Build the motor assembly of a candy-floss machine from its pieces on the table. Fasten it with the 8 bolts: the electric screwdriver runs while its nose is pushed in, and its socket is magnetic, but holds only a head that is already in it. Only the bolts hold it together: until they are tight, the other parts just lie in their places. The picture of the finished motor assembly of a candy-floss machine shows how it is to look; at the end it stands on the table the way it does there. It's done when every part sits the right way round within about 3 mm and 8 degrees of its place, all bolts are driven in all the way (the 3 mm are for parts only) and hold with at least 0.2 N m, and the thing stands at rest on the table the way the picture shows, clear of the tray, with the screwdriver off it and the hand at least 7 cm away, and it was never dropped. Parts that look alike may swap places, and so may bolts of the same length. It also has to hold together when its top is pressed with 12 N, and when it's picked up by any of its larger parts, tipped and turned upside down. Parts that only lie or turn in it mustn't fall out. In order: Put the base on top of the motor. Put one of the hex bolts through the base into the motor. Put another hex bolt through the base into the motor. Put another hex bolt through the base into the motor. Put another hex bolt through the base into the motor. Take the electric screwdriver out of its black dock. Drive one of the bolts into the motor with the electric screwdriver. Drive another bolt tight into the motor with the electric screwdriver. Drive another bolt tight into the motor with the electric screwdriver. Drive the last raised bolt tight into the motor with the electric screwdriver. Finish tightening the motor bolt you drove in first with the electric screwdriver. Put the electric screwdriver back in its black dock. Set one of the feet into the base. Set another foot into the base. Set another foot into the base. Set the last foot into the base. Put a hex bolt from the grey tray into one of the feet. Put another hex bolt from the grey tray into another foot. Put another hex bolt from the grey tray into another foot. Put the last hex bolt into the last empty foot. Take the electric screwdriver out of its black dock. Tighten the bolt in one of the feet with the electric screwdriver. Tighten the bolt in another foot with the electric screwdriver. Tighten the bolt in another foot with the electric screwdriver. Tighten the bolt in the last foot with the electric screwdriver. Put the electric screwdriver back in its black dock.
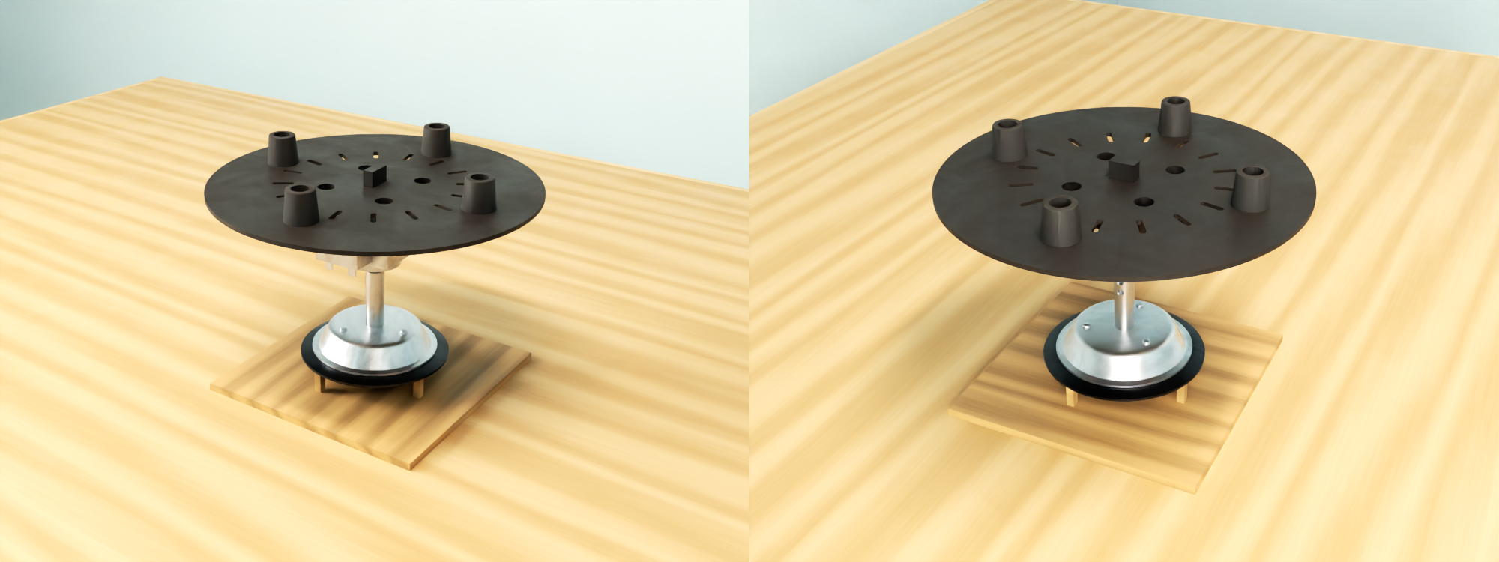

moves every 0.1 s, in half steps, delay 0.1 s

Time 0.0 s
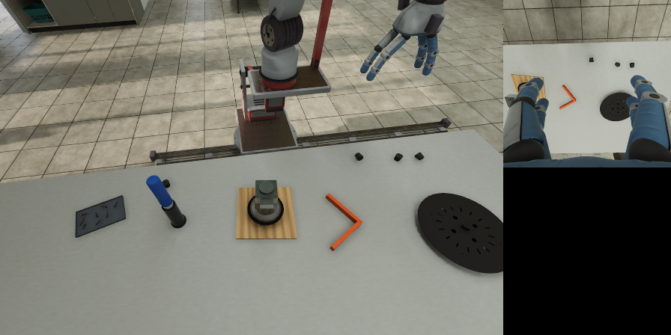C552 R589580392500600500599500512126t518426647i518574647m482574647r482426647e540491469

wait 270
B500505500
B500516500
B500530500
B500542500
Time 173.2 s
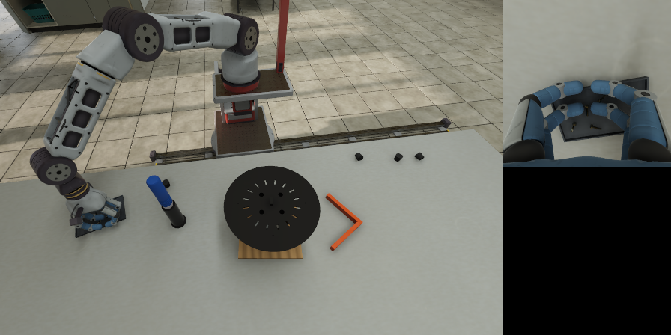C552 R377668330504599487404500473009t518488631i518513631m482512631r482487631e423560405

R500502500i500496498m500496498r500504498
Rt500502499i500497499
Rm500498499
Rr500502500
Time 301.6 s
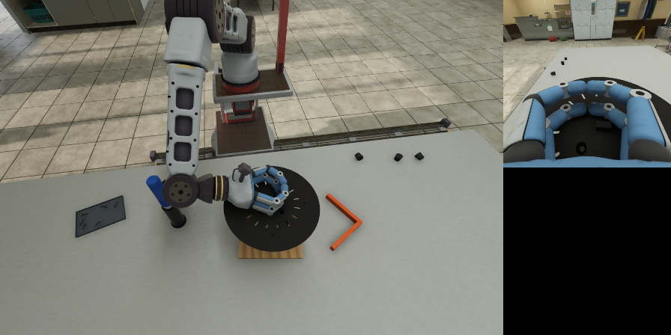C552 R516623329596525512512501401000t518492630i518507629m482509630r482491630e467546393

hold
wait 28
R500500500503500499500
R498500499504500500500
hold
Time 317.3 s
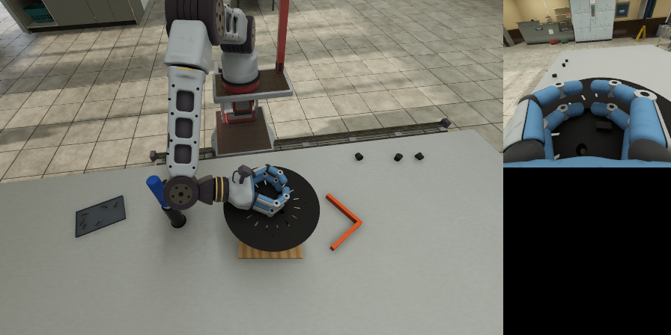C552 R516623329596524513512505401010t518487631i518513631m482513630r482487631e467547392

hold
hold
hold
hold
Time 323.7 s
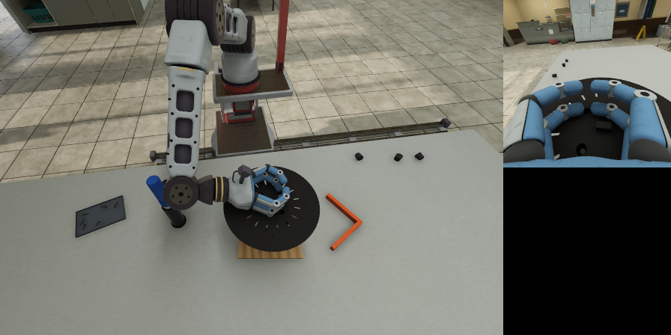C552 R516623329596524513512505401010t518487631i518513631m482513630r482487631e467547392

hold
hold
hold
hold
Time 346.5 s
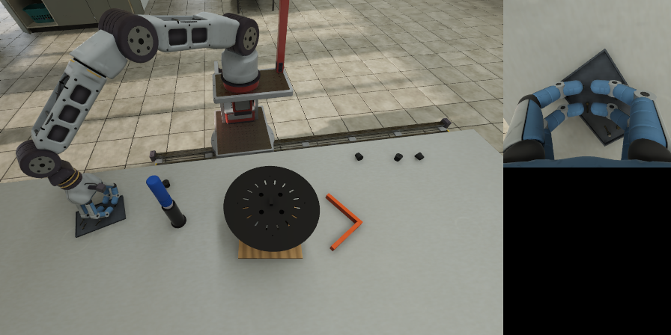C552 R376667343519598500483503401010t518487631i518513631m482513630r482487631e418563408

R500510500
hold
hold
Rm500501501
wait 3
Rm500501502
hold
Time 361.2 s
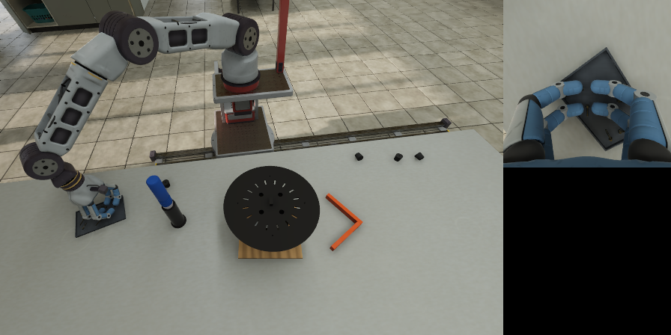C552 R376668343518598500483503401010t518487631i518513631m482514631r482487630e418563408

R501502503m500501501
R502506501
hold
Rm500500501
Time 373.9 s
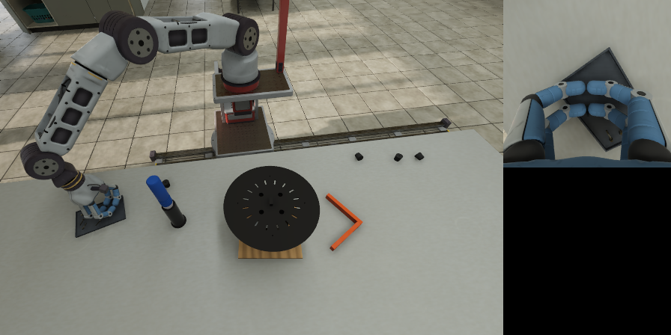C552 R376668343518598500485503401000t518491629i518507629m482509629r482491629e418563408

Rr500503499
hold
hold
hold
R501498498
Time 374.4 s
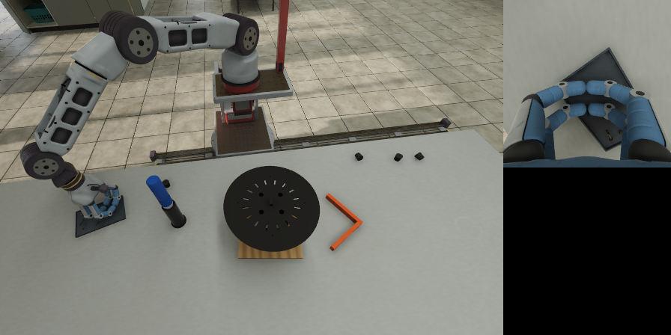C552 R376668343518598500485503401000t518492629i518507629m482509629r482491630e418563408

R501494498
R500490500
R500486500
R500490500
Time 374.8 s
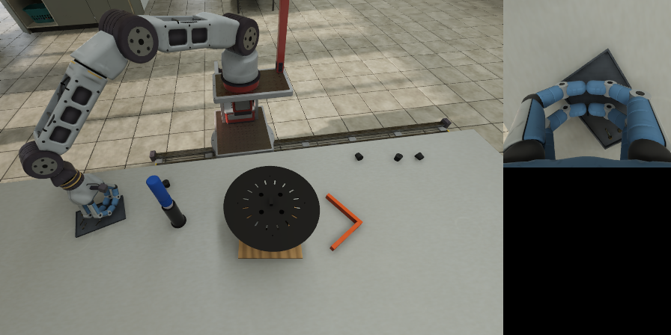C552 R376666343518598500485503401000t518492629i518507629m482509629r482491630e418562408

hold
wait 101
R500494500
R503476499
R503456499
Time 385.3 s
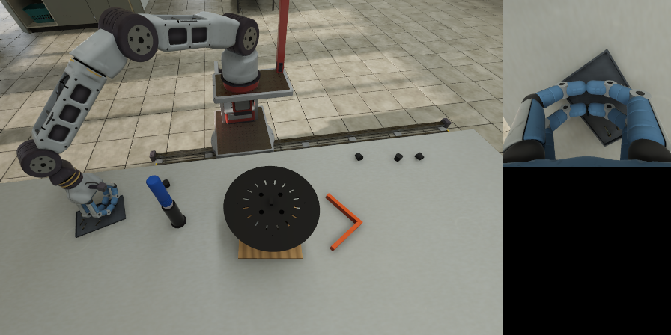C552 R376665343518598500485503401000t518492629i518507629m482509629r482491630e419560409

R505436498
R512422495
R522408494
R533404494
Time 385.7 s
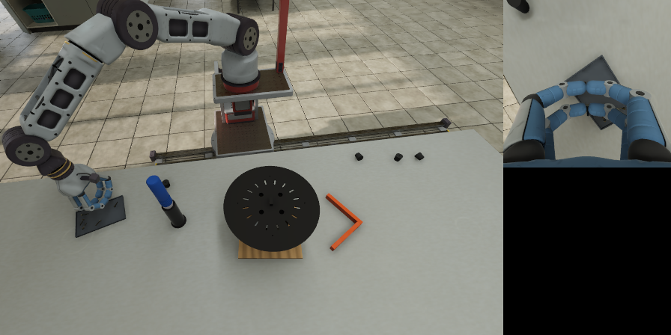C552 R378650343518598500485502401000t518492629i518507629m482509629r482491630e422550411

R545402493
R555406492
R565414491
R572422486
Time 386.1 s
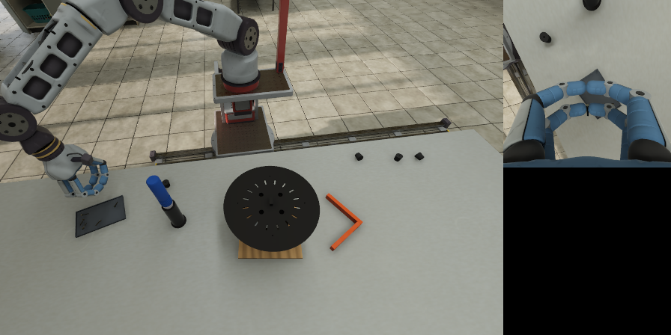C552 R388629341518598500485502401000t518492629i518507629m482509629r482491630e431535414

R577430481
R582438480498500495500
R584448481494500485500
R580454483493500475500
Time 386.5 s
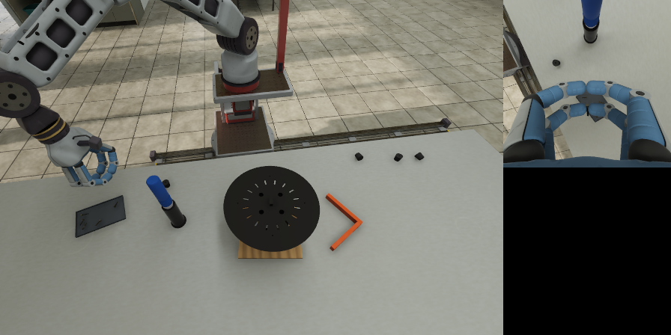C552 R406614337520598499485502401000t518492629i518507629m482509629r482491630e441526416

R580460485491500467500
R580466488488498464500
R585468488489498462500
R589472484490500460500
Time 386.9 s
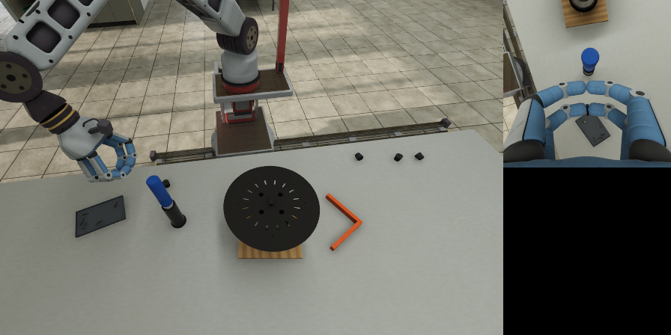C552 R424606334542590492486498401000t518492629i518507629m482509629r482491630e444523418

R591476480490500460500
R593480481492500461500
R592484483492502461500
R590486482492502461500
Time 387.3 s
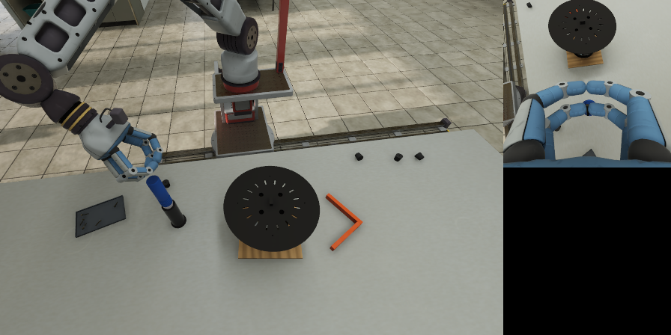C552 R445600330566574487485497401000t518492629i518507629m482509629r482491630e446522417

R594488479492502461500
R597492479495502460500
R595496482495504460500
R595498482495506460500
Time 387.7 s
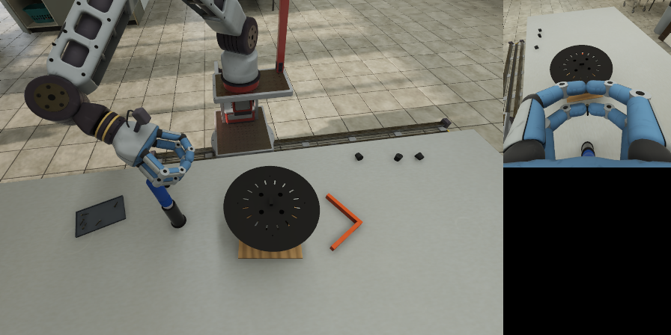C552 R467597326584552483482497402000t518492629i518507629m482509629r482491630e450523414

R594500484495506460500
R592504483496504466500
R595504482498502478500
R601506483500502488500
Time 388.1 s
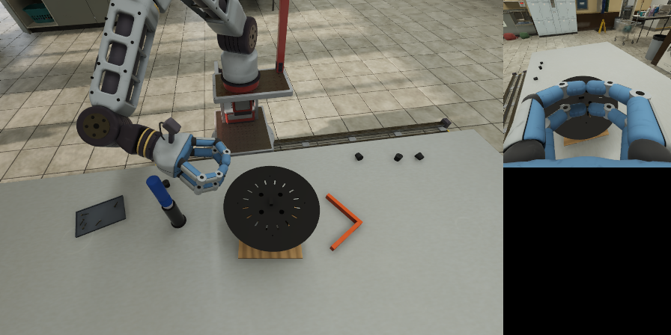C552 R487596322593529479478500402000t518492629i518507629m482509629r482491630e457526409

R603510484
R597516483
R585524483
R567532487
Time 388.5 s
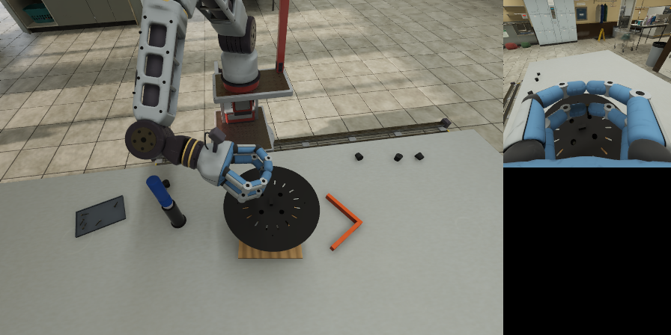C552 R509599319594526478477500403000t518492629i518507629m482509629r482491630e467527406

R543532492
R524528495
R511516497
hold
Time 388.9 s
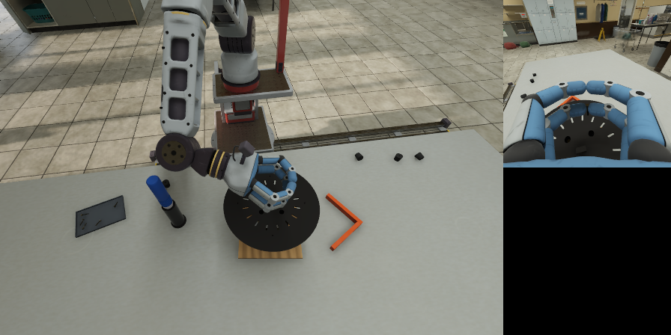C552 R518605317594526478477500403000t518492629i518507629m482509629r482491630e470529403

hold
R497500501
hold
hold
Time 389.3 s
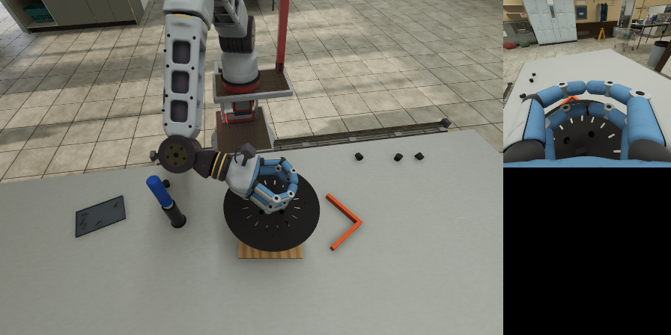C552 R518605317594526478477500403000t518492629i518507629m482509629r482491630e470529403

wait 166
R500504500
R499518497
R496536495
R493546496499500497500
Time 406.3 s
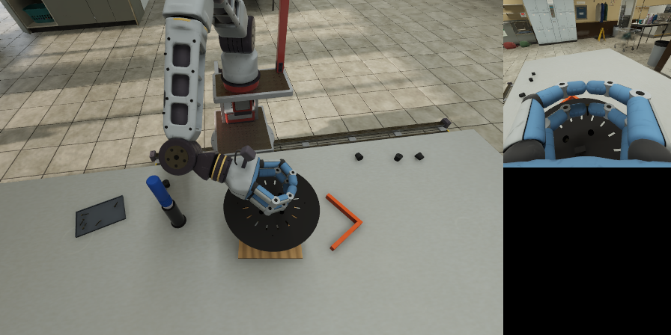C552 R517609317594526478477501403000t518492629i518507629m482509629r482491630e469532401

R492548498
R495544497501500498500
R497536498501500498500
R498530499
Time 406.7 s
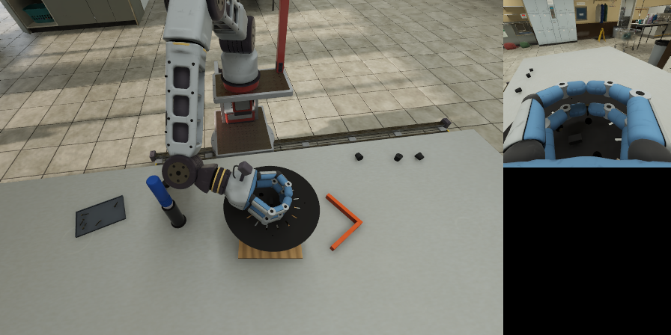C552 R516619316595524478477501403000t518492629i518507629m482509629r482491630e468538397

R497524501
R497520501
R495514502
R492508502
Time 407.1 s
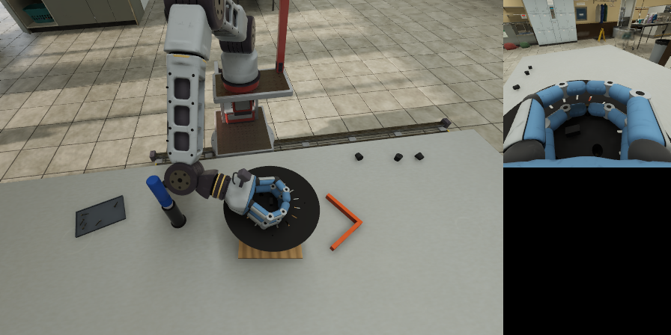C552 R515623316595524478477501403000t518492629i518507629m482509629r482491630e467541396

R490502501
hold
hold
hold
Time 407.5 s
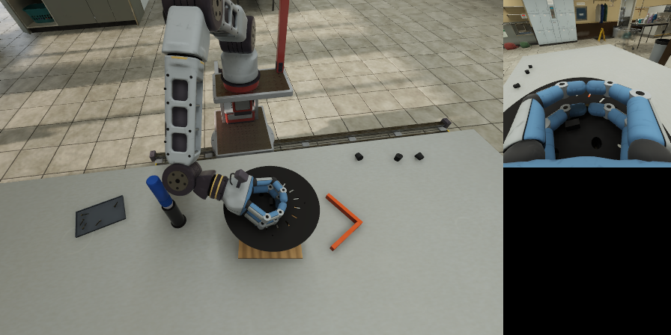C552 R514623316595524478477501403000t518492629i518507629m482509629r482491630e466541396

hold
hold
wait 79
R502500501
R504500500
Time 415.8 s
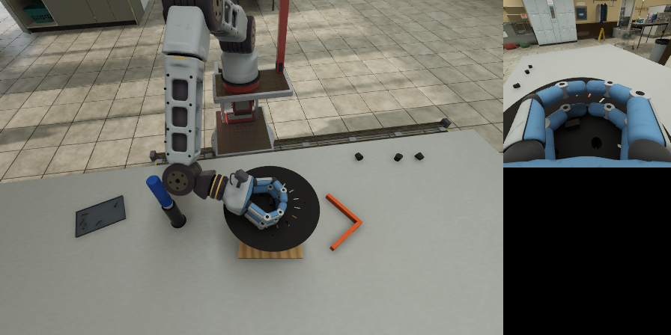C552 R514623316595524478477501403000t518492629i518507629m482509629r482491630e466541396

R507502499499500502500
R507502499
hold
hold
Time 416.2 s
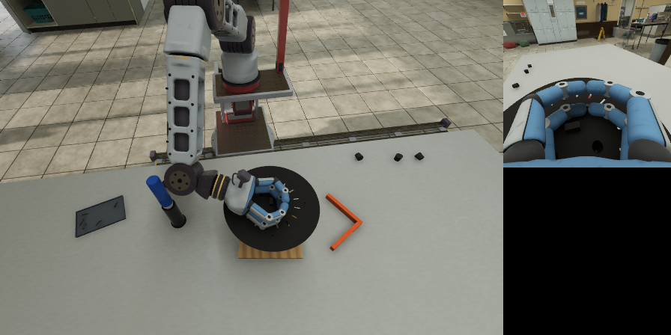C552 R515624316594525478477500403000t518492629i518507629m482509629r482491630e467541396

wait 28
R498500499499500497500
R498500499498500495500
hold
hold
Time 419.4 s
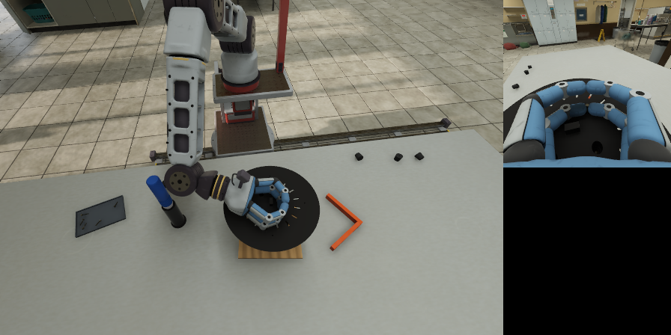C552 R515623316595522478477500403000t518492629i518507629m482509629r482491630e467542395

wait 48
Rm500498499
Rt500499500i500501500m500499499r500501499
Rt500497501i500504501m500502500r500498500
Rt500496501i500506501m500504501r500496501
Ri500505501
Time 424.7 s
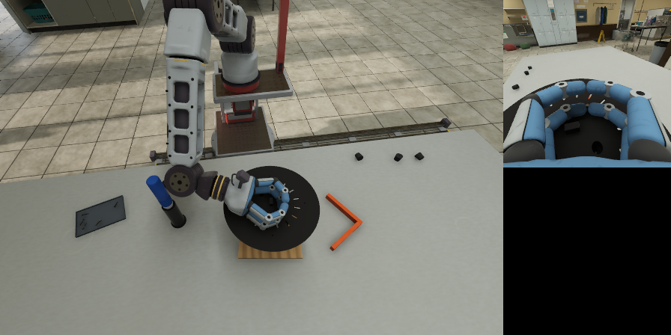C552 R515623316595522478477500403003t518490630i518509630m482509629r482490630e467542395

Rt500498501i500503501m500503501
hold
hold
hold
